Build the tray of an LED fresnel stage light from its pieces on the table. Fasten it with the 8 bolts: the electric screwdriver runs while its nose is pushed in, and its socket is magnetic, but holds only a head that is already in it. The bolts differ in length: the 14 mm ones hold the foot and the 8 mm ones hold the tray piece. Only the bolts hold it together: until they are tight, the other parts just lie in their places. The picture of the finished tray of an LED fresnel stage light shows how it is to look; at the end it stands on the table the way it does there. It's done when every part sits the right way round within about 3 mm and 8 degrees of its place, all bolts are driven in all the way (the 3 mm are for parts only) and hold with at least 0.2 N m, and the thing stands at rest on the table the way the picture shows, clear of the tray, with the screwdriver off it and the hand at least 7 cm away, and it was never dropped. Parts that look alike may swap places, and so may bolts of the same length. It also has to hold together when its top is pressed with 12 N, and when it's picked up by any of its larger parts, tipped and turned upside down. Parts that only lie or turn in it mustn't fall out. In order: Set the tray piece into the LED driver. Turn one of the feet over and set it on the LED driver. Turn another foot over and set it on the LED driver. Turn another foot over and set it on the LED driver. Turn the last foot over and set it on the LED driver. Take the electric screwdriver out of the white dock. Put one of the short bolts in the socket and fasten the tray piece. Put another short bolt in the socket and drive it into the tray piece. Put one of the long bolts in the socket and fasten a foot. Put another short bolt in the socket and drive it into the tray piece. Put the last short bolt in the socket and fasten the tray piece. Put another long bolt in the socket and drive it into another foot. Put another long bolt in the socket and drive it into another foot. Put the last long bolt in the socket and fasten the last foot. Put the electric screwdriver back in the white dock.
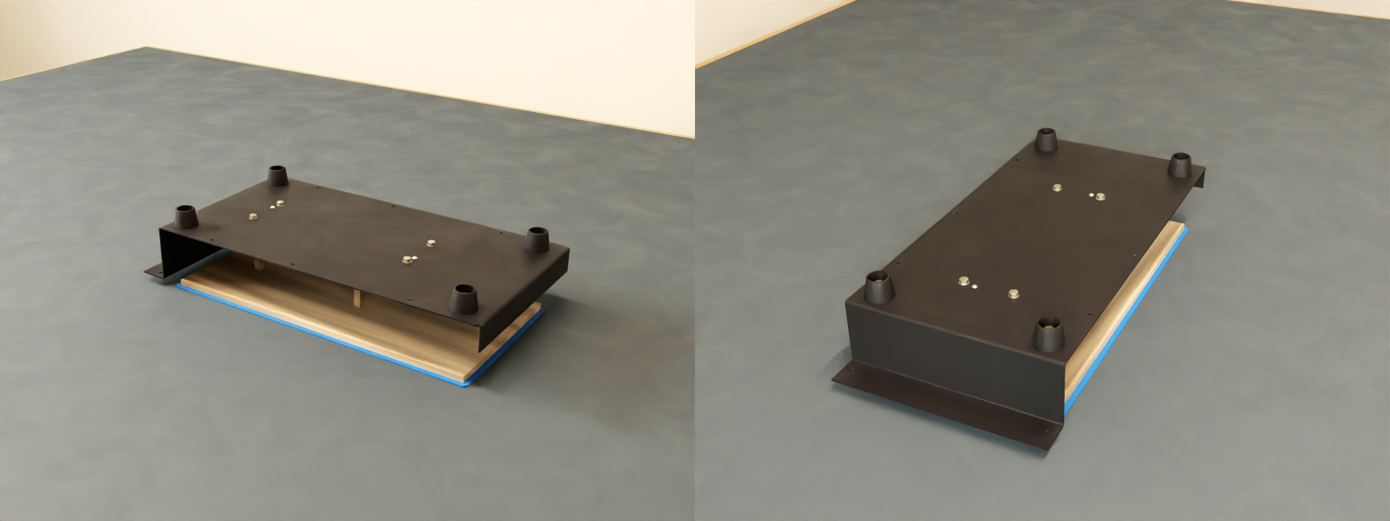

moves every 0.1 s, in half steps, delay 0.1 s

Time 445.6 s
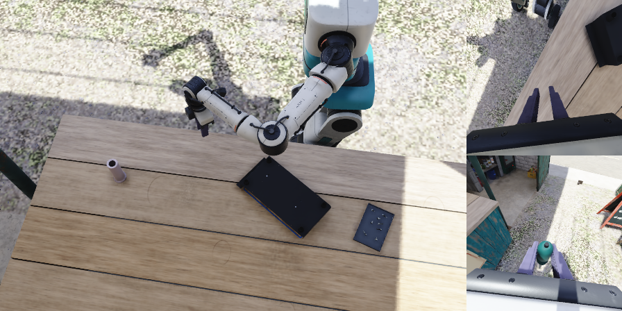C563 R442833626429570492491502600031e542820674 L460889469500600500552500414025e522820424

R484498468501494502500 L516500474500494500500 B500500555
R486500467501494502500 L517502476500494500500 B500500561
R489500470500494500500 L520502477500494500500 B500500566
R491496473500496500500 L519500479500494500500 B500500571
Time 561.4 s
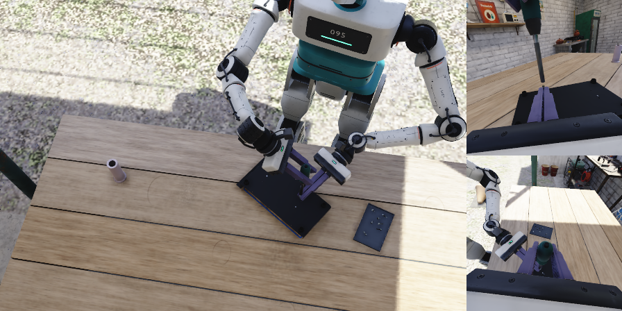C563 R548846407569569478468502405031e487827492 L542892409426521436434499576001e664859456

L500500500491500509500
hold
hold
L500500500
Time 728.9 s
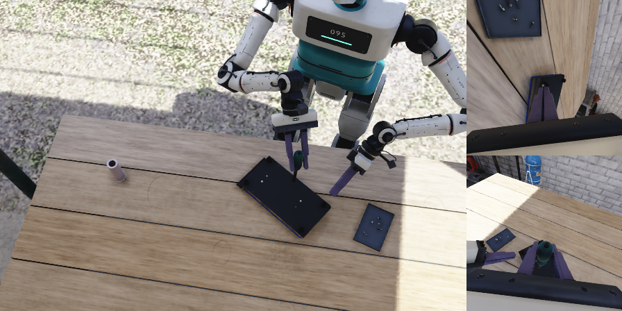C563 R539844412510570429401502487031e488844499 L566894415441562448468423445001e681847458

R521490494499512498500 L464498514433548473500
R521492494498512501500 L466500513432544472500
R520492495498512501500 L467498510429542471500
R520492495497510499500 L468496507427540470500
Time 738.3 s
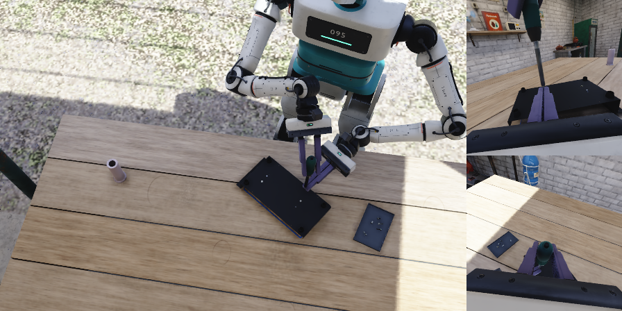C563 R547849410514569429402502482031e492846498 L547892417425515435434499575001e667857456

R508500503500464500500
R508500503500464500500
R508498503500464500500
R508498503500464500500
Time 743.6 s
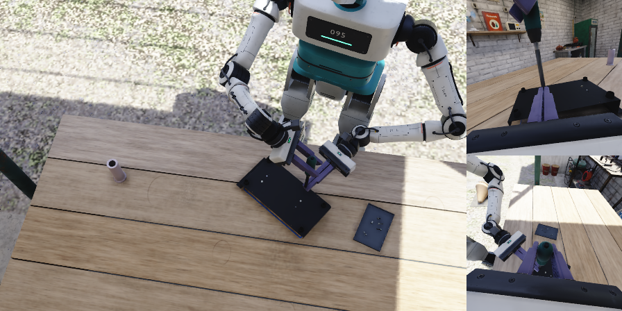C563 R553850415569569477468502405031e489838495 L547892417425515435434499575001e667857456

hold
hold
hold
R497494504 L510500506
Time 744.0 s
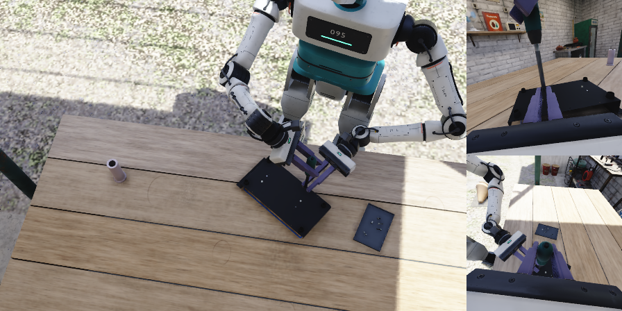C563 R553850415569569478468502405031e489838495 L547892417425515435434499575011e667857456

R490486512500502500500 L530494520
R479482522500506500500 L546492529509498504500
R471486532500508500500 L548496520530494516500
R464494540500510500500 L544502507551490526500
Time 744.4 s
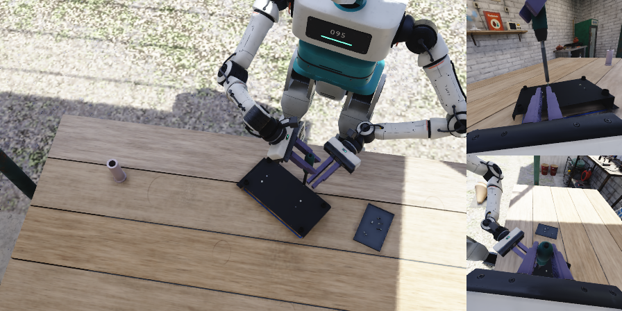C563 R550847418568569475464502407031e484840499 L554891421426517435433493574011e675854459

R458502546500510500500 L536508500565484532500
R454506550500510500500 L529508495573478537500
R452506551502510499500 L527508491574474536500
R452504551502512499500 L529508486574472536500
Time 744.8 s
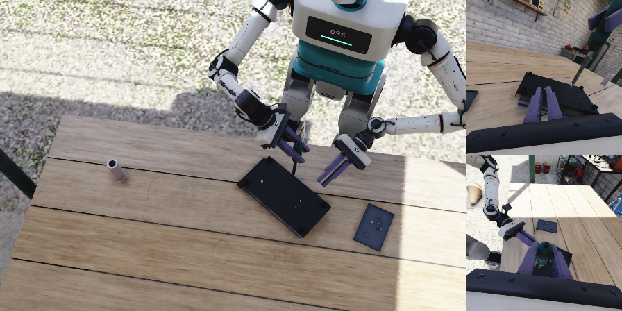C563 R542848427566569470458501409031e478844507 L560892421428528437433450554011e681851461

R454504550500512500500 L530510485573470535500e520472499
R454506548500510500500 L530510485571466534503
R454510543502510499500 L529508486571462534500
R461516538502510499500 L529510486570458532500
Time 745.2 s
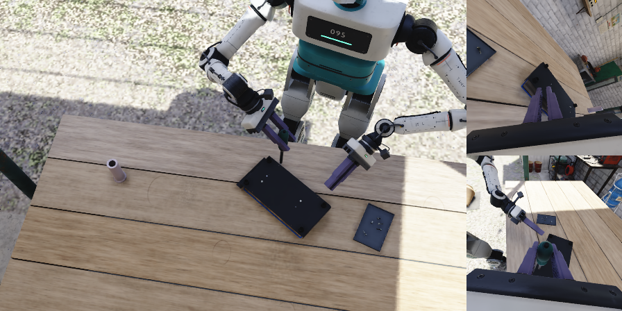C563 R532849438563569464450501414031e470848520 L566894419432544441445416501011e685846462

R471520530500508500500 L530510485569456530500
R480522523 L531508487566454529496
R488526513 L531508487565450528500
R494524505 L531510487565448528500
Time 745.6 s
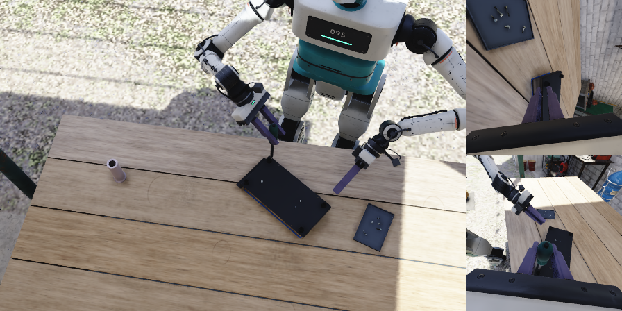C563 R525853445561568460444501417031e466851531 L572895416439558446476421443014e687842462

R498512501 L530512485563446527500
R500502500 L531512487561442523500
L531510487558440522500e496496493
L530508485556438521500
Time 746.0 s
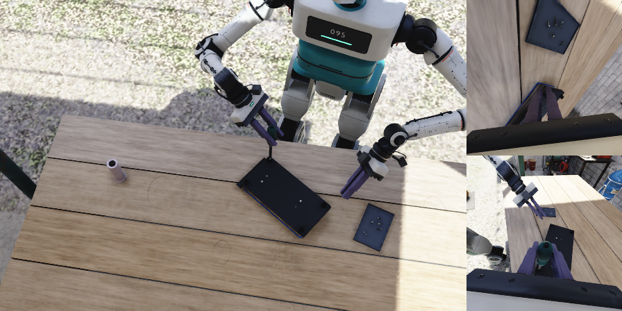C563 R524857445561569461445501417031e466852533 L579897413447571453521457412010e688841462

L530508485555436520500
L531508487554434518500
L531506487550432515500
R500498500500502500500 L533506486549430513503
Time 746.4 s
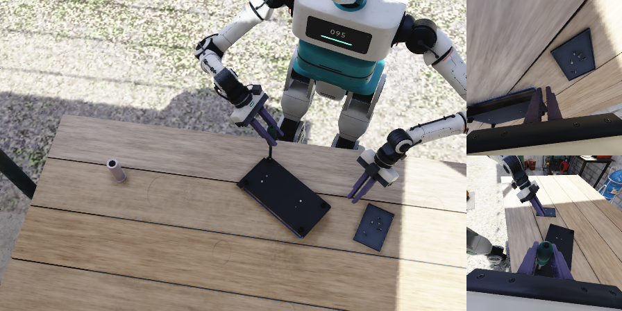C563 R524857445561569461445501417031e466852533 L586898408457582462570504429010e686842460

L531508487547428512500
L531508487543426510500
L532506488542424508500
L534504487539422507496
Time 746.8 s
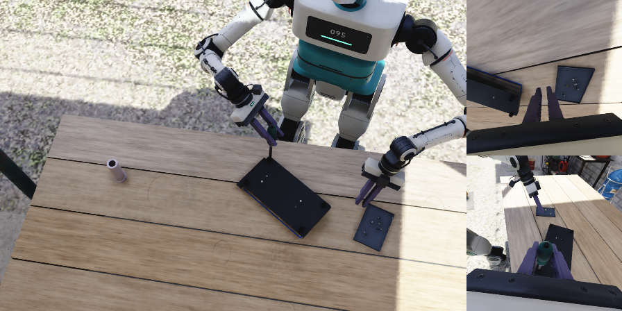C563 R524857445561569460444501417031e466852533 L593900405468590472594528482013e682845458

L531504487538420503500
L531506487534420501500e471508483
L531506487531420500506
L531504487530418498500
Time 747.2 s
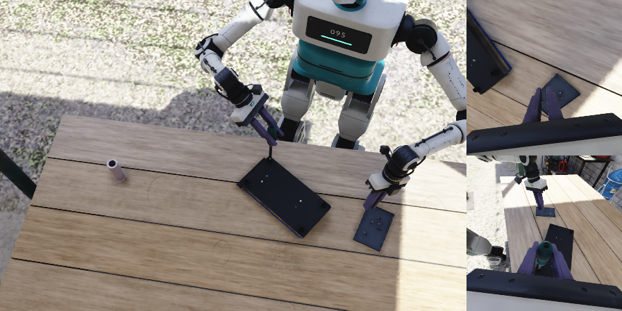C563 R524857445561569460444501417031e466852533 L601901402479596482584527547009e677847455

L531504487527416495500
L531506487523416493500
L529508490522416491500
L526512489519420488500
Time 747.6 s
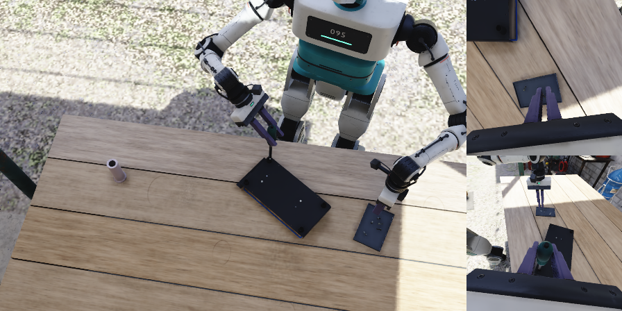C563 R524857445561569460444501417031e466852533 L609902399491599493539511591009e669850452

L524520490514432488500
L522528491509450491500
L515536495502474495500
L508536498
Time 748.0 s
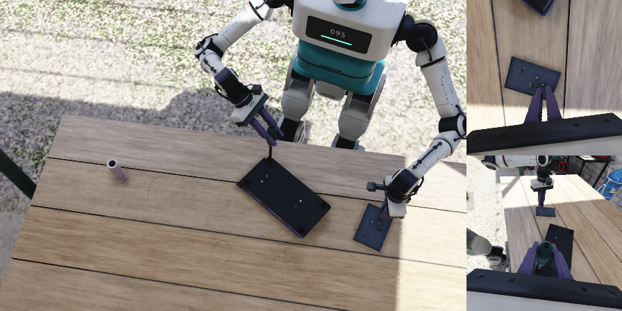C563 R524857445561569460444501417031e466852533 L613906397499600500498500600009e664852451

L503520501
hold
L500500500
hold
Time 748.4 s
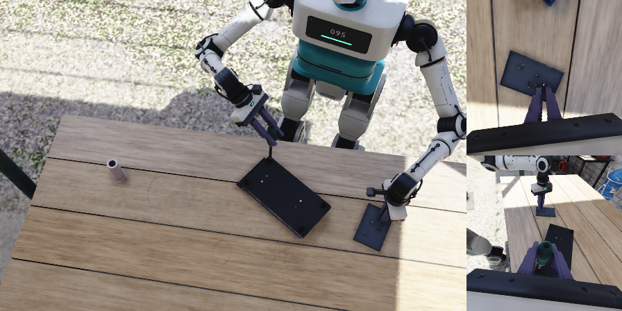C563 R524857445561569460444501417031e466852533 L614911397500600499494501600009e664854452

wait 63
R498502501
R498506501
R498508501
R498508501
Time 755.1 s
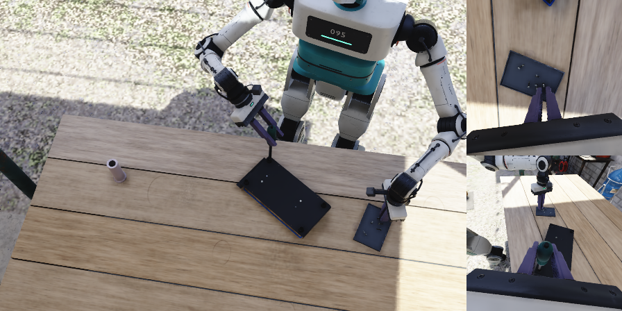C563 R524858445561569460444501417031e466853534 L614911397500600499494501600009e664854452

R498508501
R498508501
R498506501
hold
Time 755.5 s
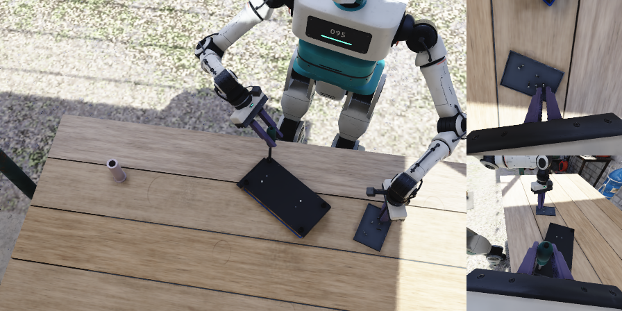C563 R524859446561569460444501417031e466853534 L614911397500600499494501600009e664854452

R498502501
hold
R500502500
R500502500
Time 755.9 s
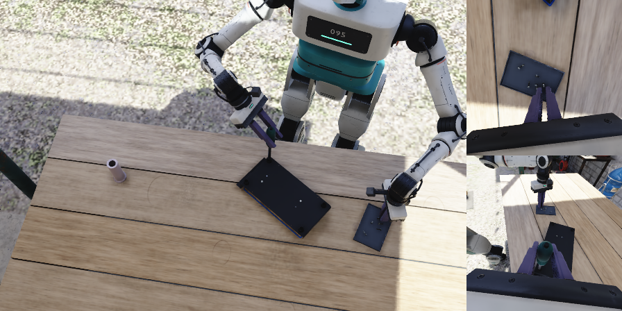C563 R523860446561569460444501417031e466854535 L614911397500600499494501600009e664854452

R500502500
R500502500
R500502500
R503502501
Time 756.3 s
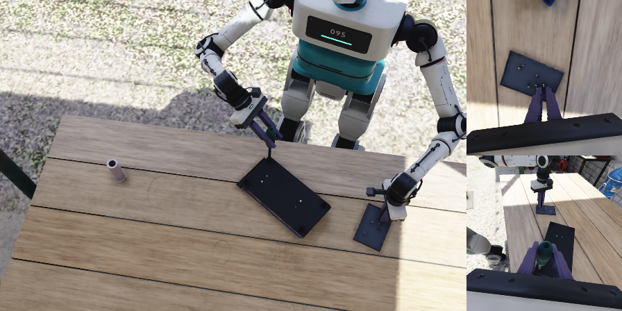C563 R523861446561569460444501417031e466854535 L614911397500600499494501600009e664854452

R501502502
R501502502
hold
R500502500
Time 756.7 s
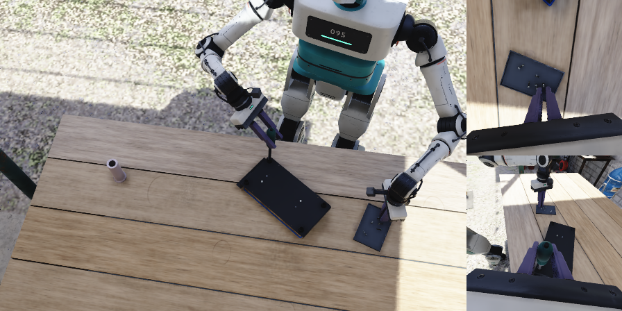C563 R524862446561569460444501417031e466854536 L614911397500600499494501600009e664854452

hold
R500502500
R500504500
R500500500
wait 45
R498500501
hold
R496500502
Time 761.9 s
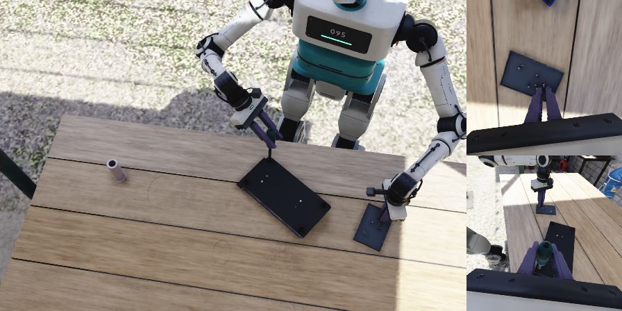C563 R523862446561569460444501417031e466854536 L614911397500600499494501600009e664854452

R496500502
R497500499
R498500496
R501500497
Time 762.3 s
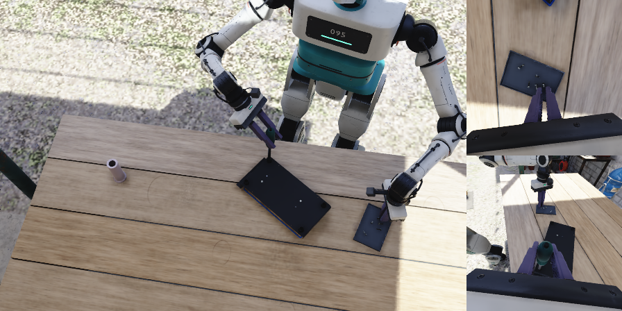C563 R523862446561568460444502417031e466854536 L614911397500600499494501600009e664854452

R504500498
R504500500
R503500501
R502500504
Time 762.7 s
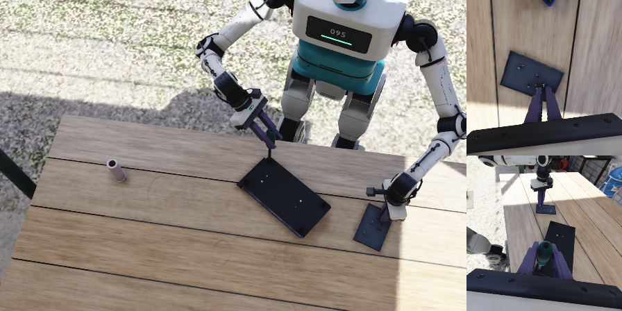C563 R523862446560569460444502417031e466854535 L614911397500600499494501600009e664854452

R500500504
R499500503
R497500499
R499500498
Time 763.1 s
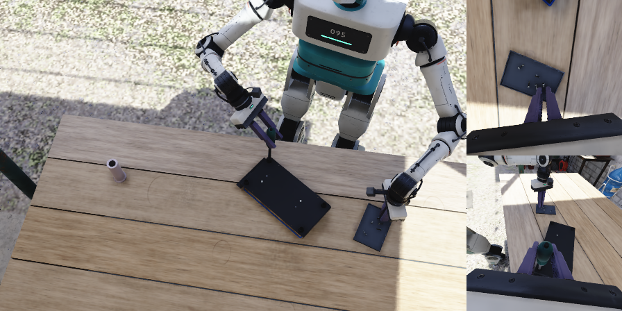C563 R523862446561569460444501417031e466854536 L614911397500600499494501600009e664854452

hold
hold
hold
Re490488503
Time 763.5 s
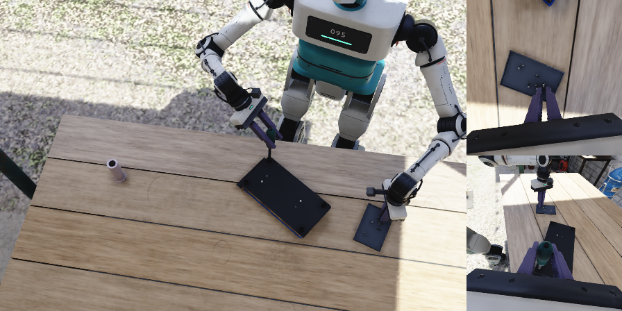C563 R523862446561569460444501417031e466854536 L614911397500600499494501600009e664854452

hold
hold
hold
hold
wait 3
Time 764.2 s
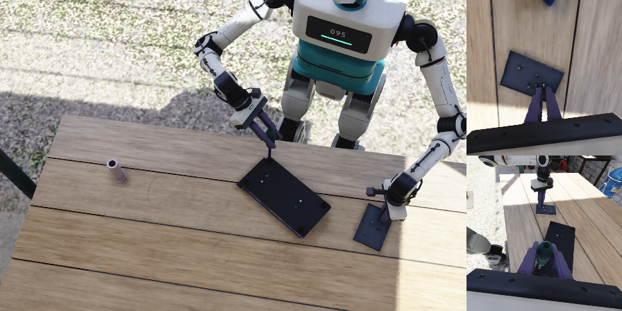C563 R523862446561569460444501417031e465853536 L614911397500600499494501600009e664854452

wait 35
R500506500
R500510500
R500512500
R499512498
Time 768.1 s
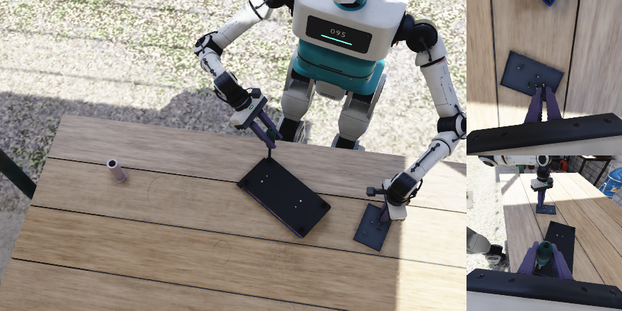C563 R523862446561569460444501417031e465853537 L614911397500600499494501600009e664854452

R499514498
hold
hold
R500512500
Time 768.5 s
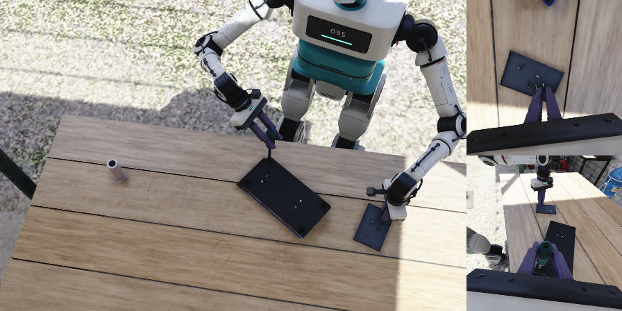C563 R523863446561569460444502417031e465853537 L614911397500600499494501600009e664854452

hold
hold
hold
hold
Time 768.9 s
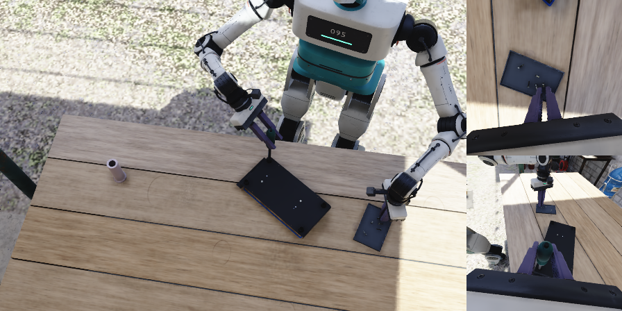C563 R523863446561569460444501417031e465853537 L614911397500600499494501600009e664854452

hold
hold
R499512498
hold
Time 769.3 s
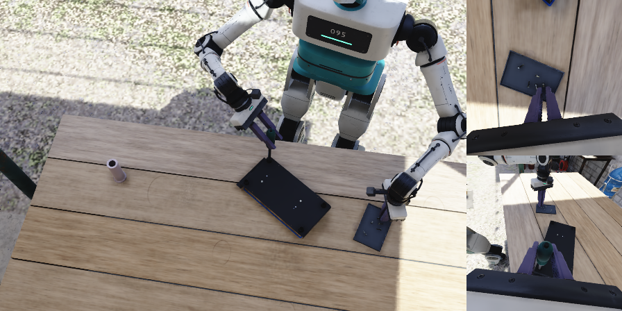C563 R523863446561569460444501417031e465853537 L614911397500600499494501600009e664854452

hold
R500512500
hold
hold
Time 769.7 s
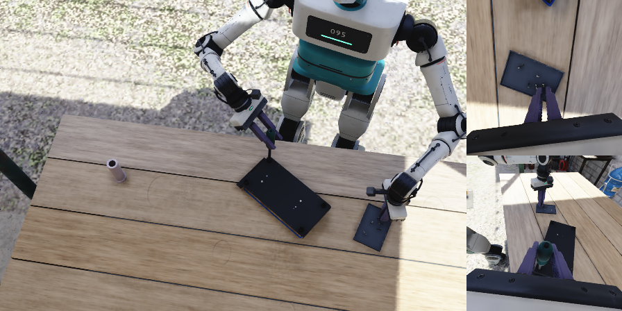C563 R523864446561569460444501417031e465853537 L614911397500600499494501600009e664854452

hold
hold
hold
hold
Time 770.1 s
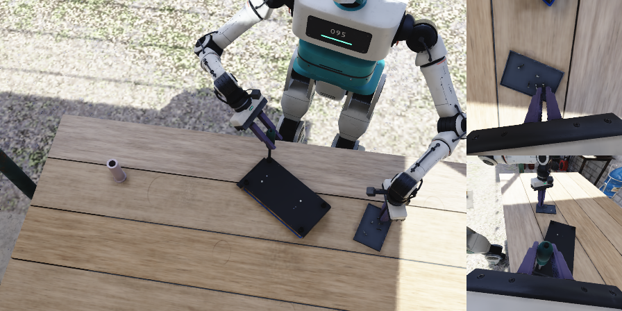C563 R523864446561569460444501417031e465853537 L614911397500600499494501600009e664854452

R500512500
hold
hold
hold
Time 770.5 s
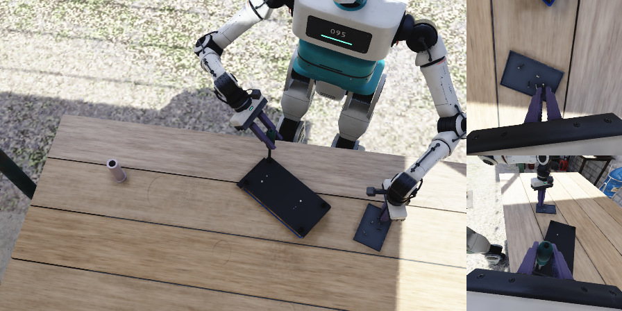C563 R523864446561569460444501417031e465854537 L614911397500600499494501600009e664854452

R499512498
hold
hold
hold
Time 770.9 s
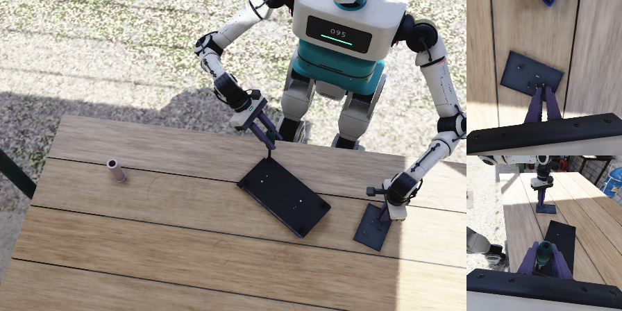C563 R523864446561569460444501417031e465854537 L614911397500600499494501600009e664854452

hold
hold
R500512500
hold
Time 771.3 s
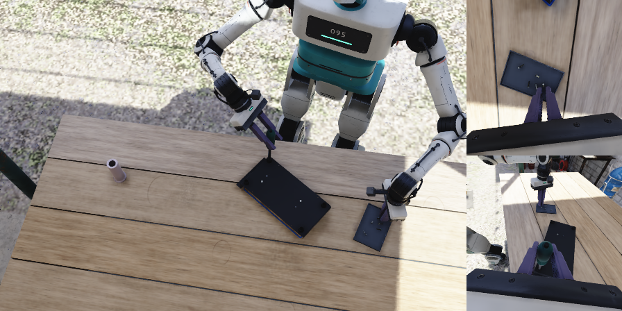C563 R523864446561569460444501417031e465854537 L614911397500600499494501600009e664854452

hold
hold
hold
hold
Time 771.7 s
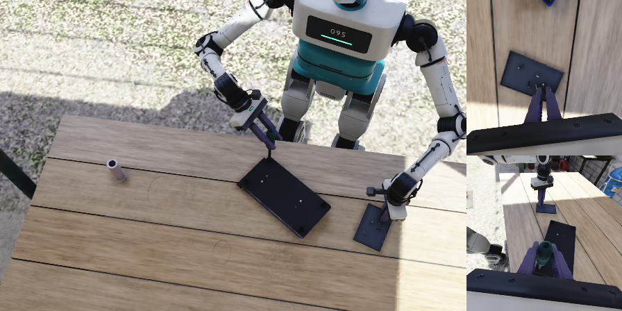C563 R523864446561569460444501417031e465854537 L614911397500600499494501600009e664854452

R499512498
hold
hold
hold
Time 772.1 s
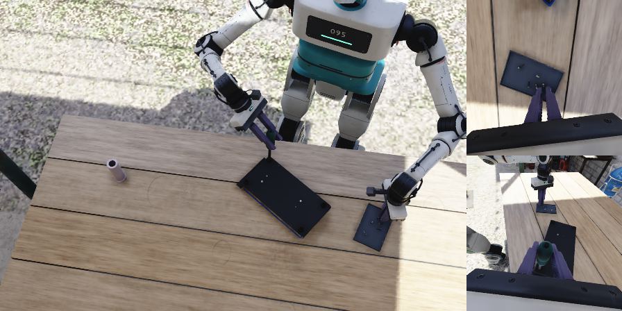C563 R523864446561569461445501417031e465854537 L614911397500600499494501600009e664854452

hold
hold
Re485484510
hold
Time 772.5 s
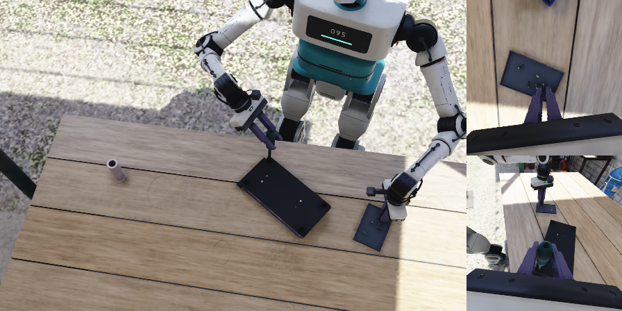C563 R523864446561569460444501417031e465854537 L614911397500600499494501600009e664854452

hold
hold
hold
hold
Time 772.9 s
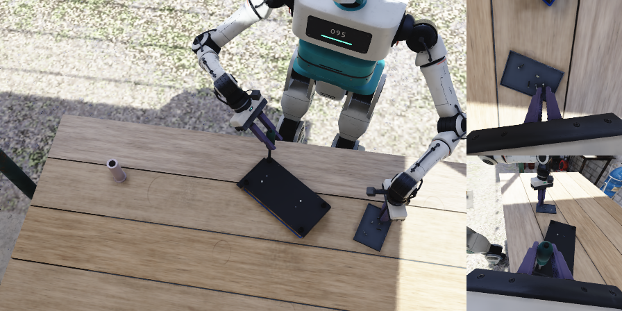C563 R523864446561569460444502417031e463851538 L614911397500600499494501600009e664854452

hold
hold
hold
hold
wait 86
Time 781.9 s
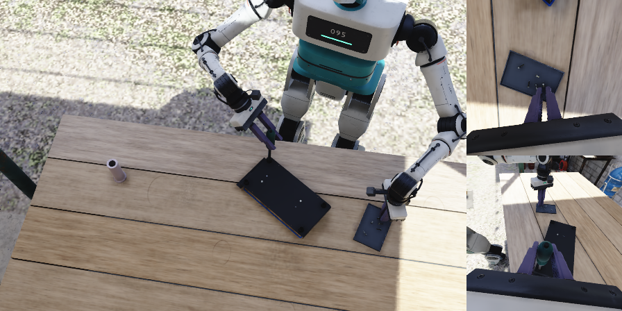C563 R523864446561569460444501417031e463851538 L614911397500600499494501600009e664854452

hold
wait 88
R500508500 L499502498500502500503
R500500500 L499508498500506500503
R500488500 L499514498500508500503
